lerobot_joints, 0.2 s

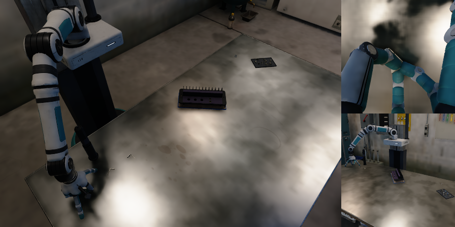R joints 38 72 66 0 42 101, 567 -401 6, 0 0 -100, -76 -65 0, 0, tips 0 -7 132, 102 -33 138, 5 6 133, -5 7 133, -101 -33 139. Torso joints 755. Base. Camera 1114 -395 973, -45 46 -76, 72 69 -1
{"j1.pos": 38.4, "j2.pos": 71.9, "j3.pos": 66.4, "j4.pos": 0.2, "j5.pos": 41.6, "j6.pos": 101.0, "grip.pos": 0, "thumb_x.pos": 0.0, "thumb_y.pos": -6.6, "thumb_z.pos": 131.8, "index_x.pos": 102.0, "index_y.pos": -32.9, "index_z.pos": 138.5, "middle_x.pos": 4.9, "middle_y.pos": 6.3, "middle_z.pos": 132.6, "ring_x.pos": -5.0, "ring_y.pos": 7.0, "ring_z.pos": 133.0, "little_x.pos": -100.8, "little_y.pos": -32.7, "little_z.pos": 138.7, "t1.pos": 755.0, "forward.pos": 0.0, "left.pos": 0.0, "turn_left.pos": 0.0}

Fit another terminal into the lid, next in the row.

{"j1.pos": 38.5, "j2.pos": 70.8, "j3.pos": 67.2, "j4.pos": 0.1, "j5.pos": 42.0, "j6.pos": 101.1, "grip.pos": 0, "thumb_x.pos": 0.0, "thumb_y.pos": -3.3, "thumb_z.pos": 129.2, "index_x.pos": 99.0, "index_y.pos": -31.9, "index_z.pos": 140.5, "middle_x.pos": 2.8, "middle_y.pos": 3.5, "middle_z.pos": 130.1, "ring_x.pos": -2.7, "ring_y.pos": 4.4, "ring_z.pos": 130.0, "little_x.pos": -93.9, "little_y.pos": -30.7, "little_z.pos": 142.6, "t1.pos": 755.0, "forward.pos": 0.0, "left.pos": -0.1, "turn_left.pos": 0.0}
